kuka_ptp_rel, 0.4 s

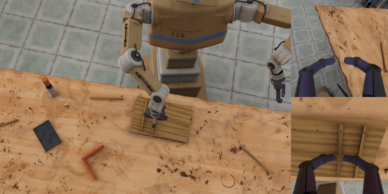R joints 107 10 -125 72 -63 24 -104, 474 -191 51, -3 1 -100, -24 -97 0, 16, tips 0 -17 130, 0 16 130. L joints 110 75 -117 127 -71 -44 -71, 413 494 99, 56 35 -75, 77 -54 33, 21, tips 0 19 130, 0 -19 130. Torso joints 418. Base. Camera 1013 -307 1742, -36 4 -93, 5 100 2

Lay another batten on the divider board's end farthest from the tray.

R: PTP_REL {A1 1.34, A2 0.33, A3 0.35, A4 0.64, A5 -0.86, A6 0.77, A7 -0.05}
R: GRIP(16.7)
L: PTP_REL {A1 -4.22, A2 2.37, A3 -0.31, A4 -9.07, A5 5.01, A6 2.28, A7 2.60}
L: GRIP(21.4)
